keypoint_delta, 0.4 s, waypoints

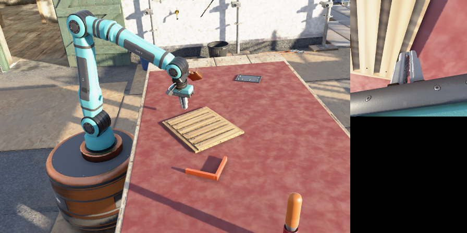R -15 768 1456, 8 99 14, -87 0 49, 6. Base. Camera 832, -4 49 87, 100 8 0

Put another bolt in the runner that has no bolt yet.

R452513451482503479492503473 B500500500
